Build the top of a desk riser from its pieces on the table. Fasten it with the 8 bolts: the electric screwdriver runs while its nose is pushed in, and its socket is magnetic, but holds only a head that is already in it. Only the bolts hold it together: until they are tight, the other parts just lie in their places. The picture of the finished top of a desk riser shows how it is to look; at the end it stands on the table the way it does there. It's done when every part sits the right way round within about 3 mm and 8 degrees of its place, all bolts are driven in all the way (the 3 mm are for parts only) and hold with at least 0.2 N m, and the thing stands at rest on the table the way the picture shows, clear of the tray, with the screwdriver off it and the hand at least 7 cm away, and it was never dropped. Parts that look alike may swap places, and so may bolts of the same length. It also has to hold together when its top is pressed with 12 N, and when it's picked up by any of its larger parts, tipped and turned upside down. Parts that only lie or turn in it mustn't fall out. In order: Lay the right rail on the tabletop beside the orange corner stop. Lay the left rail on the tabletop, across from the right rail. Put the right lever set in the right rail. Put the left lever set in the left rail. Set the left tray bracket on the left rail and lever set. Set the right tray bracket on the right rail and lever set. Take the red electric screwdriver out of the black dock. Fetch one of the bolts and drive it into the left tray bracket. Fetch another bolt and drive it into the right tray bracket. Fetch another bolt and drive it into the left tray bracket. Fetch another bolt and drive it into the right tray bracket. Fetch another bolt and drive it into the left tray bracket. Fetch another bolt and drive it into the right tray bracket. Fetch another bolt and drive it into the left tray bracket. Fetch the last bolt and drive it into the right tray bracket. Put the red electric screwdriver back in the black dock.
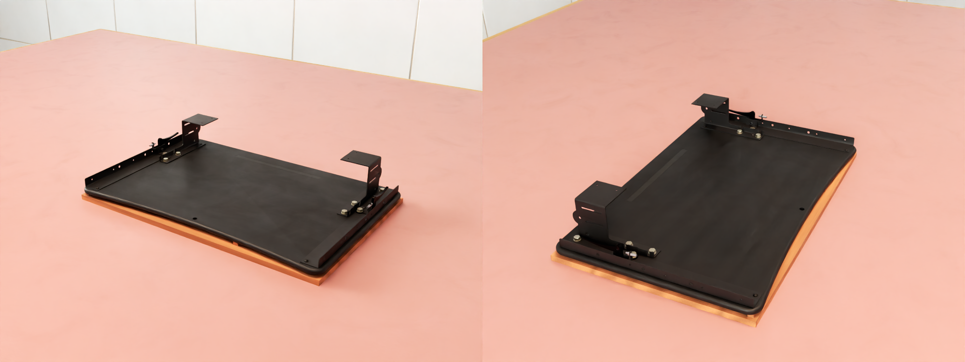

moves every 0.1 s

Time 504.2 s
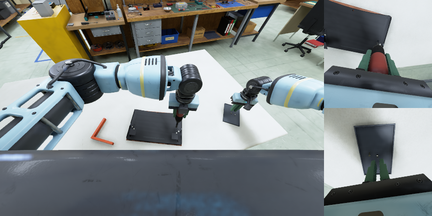C556 R614643343500600500402500520010e628551277 L522611314500600499599500489036e446550306 E500556

R499511500 L501503496
R499510499 L501502497
R500507500
R500505500 L500500500
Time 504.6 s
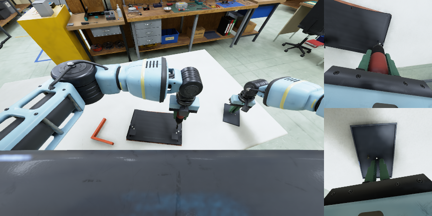C556 R614647343500600500402500520010e626553278 L522612313500600499599500489036e446551306 E500556

L500501500
R500501500 L500501499
hold
hold
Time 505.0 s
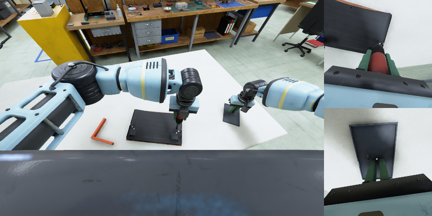C556 R614648343500600500402500520010e626553278 L522613313500600499599500489036e446551306 E500556

L501499500
L500500501
hold
hold
L500500499
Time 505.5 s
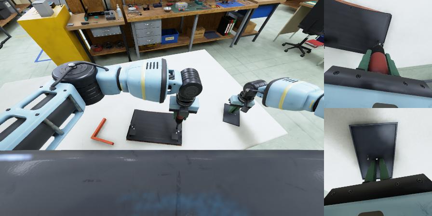C556 R614648343500600500402500520010e626553278 L522613313500600499599500489036e446551306 E500556

hold
L500501500
L501501501
L501501500
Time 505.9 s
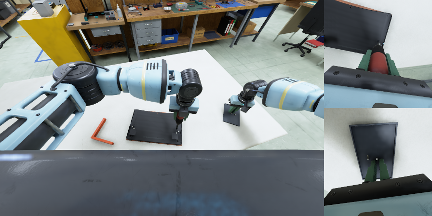C556 R614648343500600500402500520010e626553278 L523613313500600499599500489036e446552306 E500556

hold
L500501500500501499500
hold
R500500500
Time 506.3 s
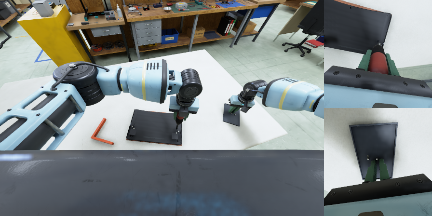C556 R614648343500600500402500520010e626554278 L523613313500600498599500489036e446552306 E500556

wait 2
R500501500 L501502500
R500503500500500500497 L501503500e500499501
R500504500e498499503 L501504500
R500502500500500500495 L500504500
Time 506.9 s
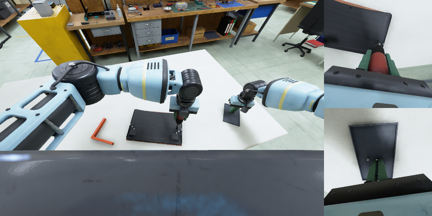C556 R614649343500600500402500520004e626553279 L523614313500600499599500489036e447551306 E500556

L500505500
R500502500
hold
L501504500
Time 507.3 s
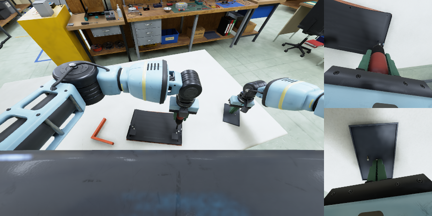C556 R614649343500600500402500520002e626553279 L523614313500600499599500489036e447551306 E500556

hold
hold
L500504500
hold
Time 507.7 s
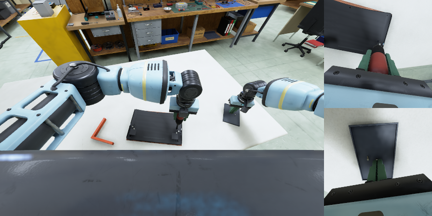C556 R614649343500600500402500520002e626553279 L523614313500600499599500489036e447551306 E500556

hold
hold
R500501500 L501504500
R500500500
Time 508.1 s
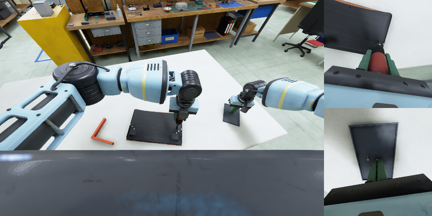C556 R614649343500600500402500520002e626553279 L523615313500600499599500489036e447551306 E500556

R500495500
R500489501
R500481501
R500475500
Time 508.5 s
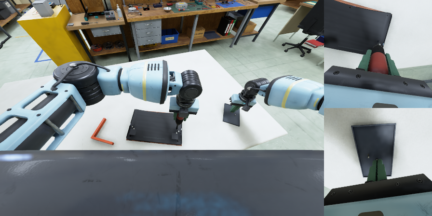C556 R614644343500600501402500520002e627551278 L523615313500600499599500489036e447551306 E500556

R500473500
R500475500
R501481500 L500504500
R500487500
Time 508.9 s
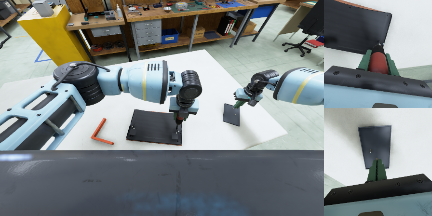C556 R614634343500600501402500520002e630546275 L523615313500600499599500489036e447551306 E500556

R500494500
hold
R500500500
hold
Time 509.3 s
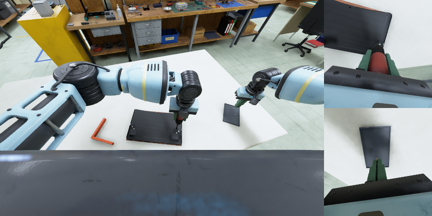C556 R614632343500600500402500520002e630545275 L523615313500600499599500489036e447551306 E500556

hold
L500504500
hold
hold
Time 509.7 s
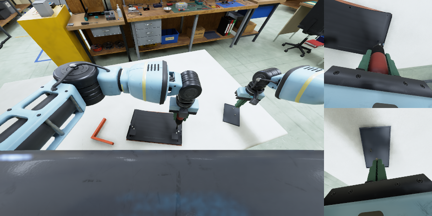C556 R614632343500600500402500520002e630545275 L523615313500600499599500489036e447552306 E500556

hold
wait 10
R496500500499501500500
R490500499498502501500
R480500498496504503500 L500504500
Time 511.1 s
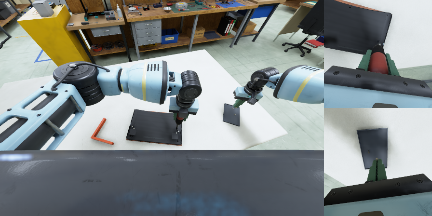C556 R611632343499600498402499522002e630545275 L523615313500600499599500489036e447552306 E500556

R469500497494506505500
R458500496492507506500
R451502495490508507500e482502519
R448502495489509508500
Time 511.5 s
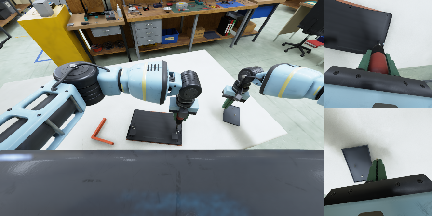C556 R591632341488598486406494534002e624547282 L523615313500600499599500489036e447552306 E500556

R447500495489510508500
R447500494489510508500
R447499494490509508500
R446500495490509508500
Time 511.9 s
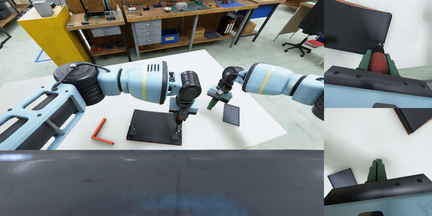C556 R568632338474593473413489548002e615550289 L523615313500600499599500489036e447552306 E500556

R446500497489510507500e476508517
R446500497489509507500
R447499497490509508500
R447498497490510508500
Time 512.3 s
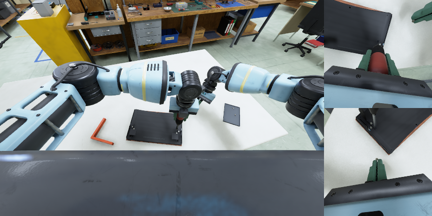C556 R547631336461585464421489561002e605554295 L523614312500600499599500489036e447551306 E500556

R447500496490510508500
R447500497490510508500
R448499498490510508500e473513507
R448498497490509508500
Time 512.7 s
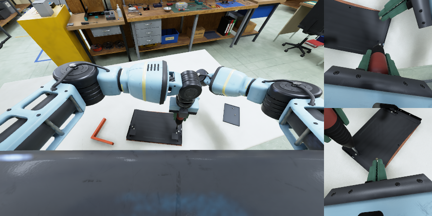C556 R520631335444572458434492575002e593561299 L523615313500600499599500489036e447552306 E500556

R448498496490509508500
R449499496490510507500
R450498497490510507500
R456501497492508506500
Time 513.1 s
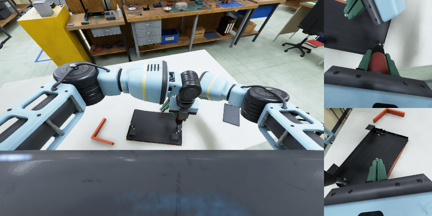C556 R498630333431558457445498584002e581568301 L523615313500600499599500489036e447552306 E500556

R465507498494506505500
R475513498496504504500
R485519496498502502500
R491520497
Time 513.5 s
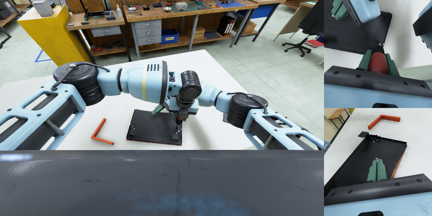C556 R488635332427553457450500586002e571575299 L523615313500600499599500489036e447552306 E500556

R495519498
R497516498
R498512499
R499509500
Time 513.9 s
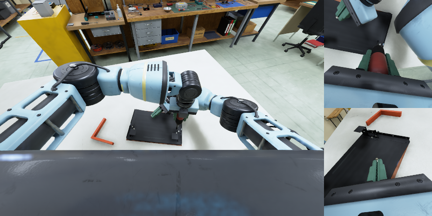C556 R486643331427553457450500586002e566579298 L523615313500600499599500489036e447552306 E500556

R500506501
R500506501
R500508500
R500509499
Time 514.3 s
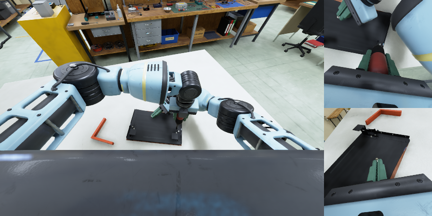C556 R486644332426552457450499586002e563580298 L522615313500600499599500489036e446552307 E500556

hold
R500510499
hold
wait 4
L500502501
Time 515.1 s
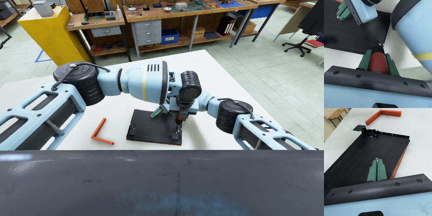C556 R486644332426551457450499586002e563581297 L522615313500600499599500489036e446552307 E500556

L501501501
L500499501
L500496501
L500494501
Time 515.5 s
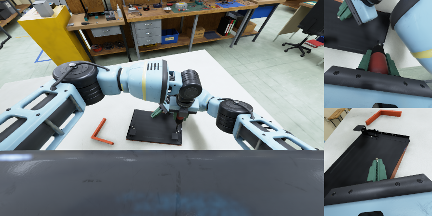C556 R486644332426551457450499586002e563581297 L522614313500600499599500489036e446551307 E500556

L500490500
L500483500
L498477501
R500509499 L498470501
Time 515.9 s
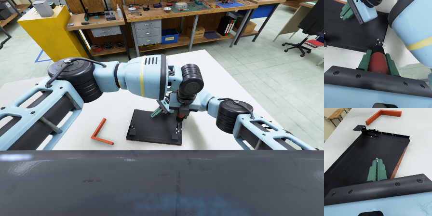C556 R486644332426551457450499586002e563580297 L522609313500600499599499489036e445548307 E500556

R500508499 L500465502
R500505499 L501460502e501476501
R501500499 L501456501
R503488501e514488506 L501460501
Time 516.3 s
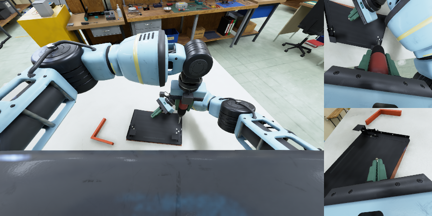C556 R486643331426553458450500587002e565580297 L522590313500600499599499488036e446538307 E500556

R505473503 L500471501
R507471504 L500484500
R506478502
R503487501
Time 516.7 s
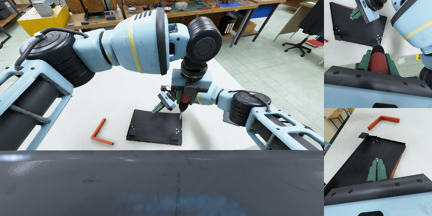C556 R489632332427553458450500587002e573573300 L523582313500600499599500488036e446534307 E500556

hold
R500500500
hold
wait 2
L499499500
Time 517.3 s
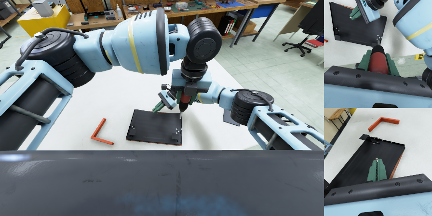C556 R489631333427553458450500587002e573572300 L523582313500600499599500488036e446534307 E500556

L494498499
L488497498
L479495497
L470492496
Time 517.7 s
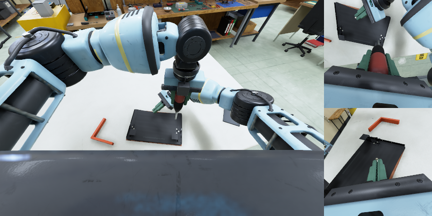C556 R489631333427553458450500587002e573572300 L515581312500600499599500489036e441534307 E500556

L463490495e464494499
L458488494
L456487494
L456486494
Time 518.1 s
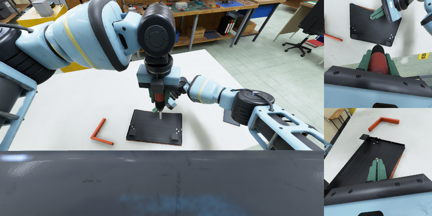C556 R489631332427553458450500587002e573572300 L499576310501600499599499488036e423532305 E500556

L456486494
L457487494e459494486
L463490494
L470493495
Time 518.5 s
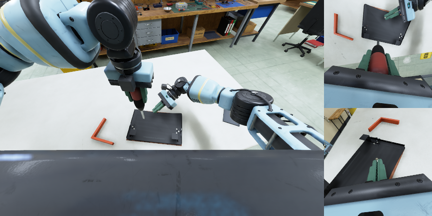C556 R489631333427553458450500587002e573572300 L481571308501600499599499489036e406531300 E500556

L480496496
L488497498
L495498499
hold
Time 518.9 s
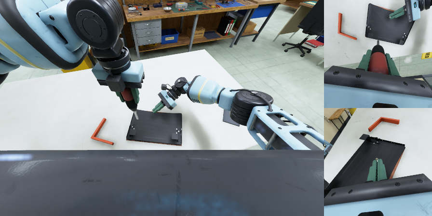C556 R489632333427553458450500587002e573572300 L475570306500600499599500488036e400531297 E500556

hold
hold
L500499500
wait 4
R499499497500503501500
R497498494500506501500
R496497488500510503500
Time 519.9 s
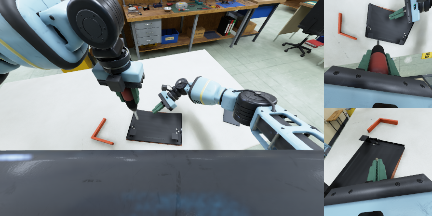C556 R488631332424553461454499589002e577572300 L475570306500600499599500488036e400531297 E500556

R494496482500515505500
R492494477500520506500
R491491474500523507500 L500500500
R491489473500524507500 L500504500
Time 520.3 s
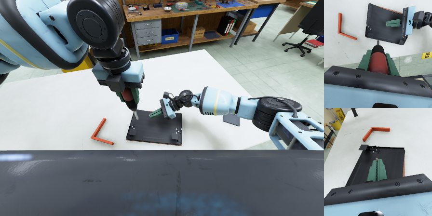C556 R485629322412546485481496598002e594574294 L475571306500600499599500488036e400531297 E500556

R492489473500524507500 L500508500
R492489474500524508500 L500512500
R493490474500524508500e505494501 L500515500
R493490476500523507500 L500517499
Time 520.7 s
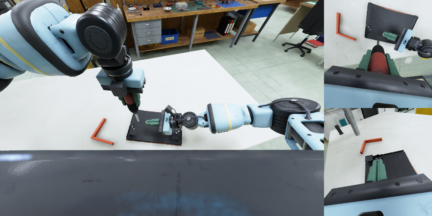C556 R481624310408535518518497598002e601571292 L475576306500600499599500488036e400534298 E500556

R493492478500523506500 L500517499
R491494483500520506500e488524494 L500514500
R490497489500515504500 L500511500
R490500496501510503500 L500507500
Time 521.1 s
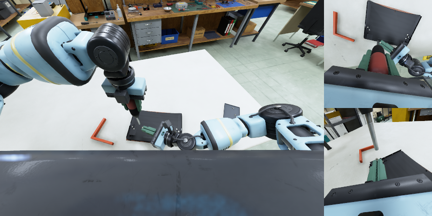C556 R477621302415529544546500589002e596579290 L475583306500600499599500488036e399538298 E500556

R490502501501505502500 L500504500
R492502503
R495501503
hold
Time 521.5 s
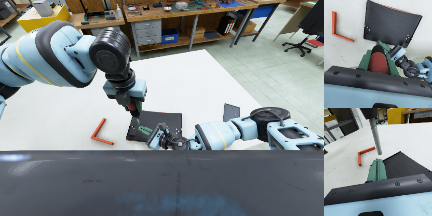C556 R474622303416527548550500587002e592582290 L475584306500600499599500488036e399539297 E500556

hold
hold
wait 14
L500499499500499500500
L500499499500495500500
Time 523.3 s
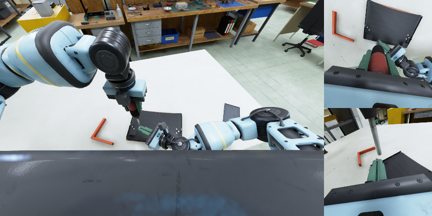C556 R474622303416527548550500587002e592582290 L475584306500600499600500490036e399539297 E500556

L499500498500490500500e498496499
L499501496500484500500
L499502494500478500500
L499502495500475500500
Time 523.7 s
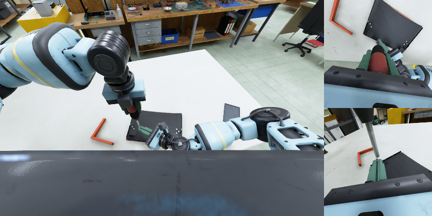C556 R474622303416527548550500587002e592582290 L475585304500600499598500518036e398538297 E500556

L499502497500474500500
R500499500 L500502498500479500500
L500501499500485500500
L500501500500497500500
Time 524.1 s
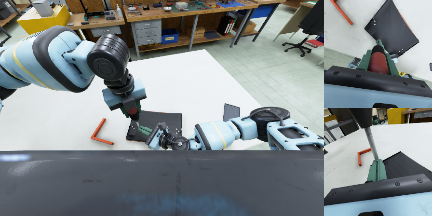C556 R474621303416527548550500587002e592582290 L474586303501600499590500544036e398539297 E500556

L500501500500511500500
L500500500500521500500
L500500500500525500500e500498500
L500500500500526500500
